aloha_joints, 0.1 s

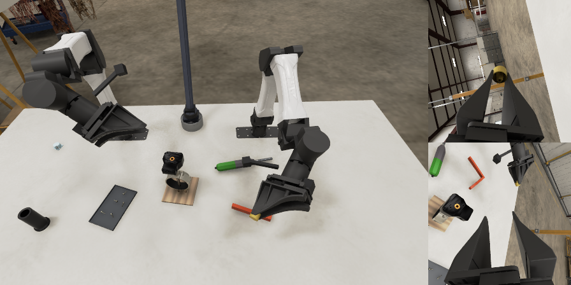R joints 15 -1 81 56 46 75, 363 -64 343, 30 80 -51, 50 33 80, 40. L joints -5 6 118 -22 53 61, 532 211 222, 84 -52 -17, 7 40 -91, 21. Camera 752 130 717, -66 -3 -75, 0 100 -3
[-0.094, 0.098, 2.059, -0.376, 0.929, 1.061, 0.28, 0.264, -0.017, 1.414, 0.976, 0.799, 1.311, 0.53]

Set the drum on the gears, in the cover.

[-0.026, 0.079, 2.084, -0.451, 0.898, 1.038, 0.22, 0.264, -0.017, 1.414, 0.976, 0.799, 1.311, 0.53]
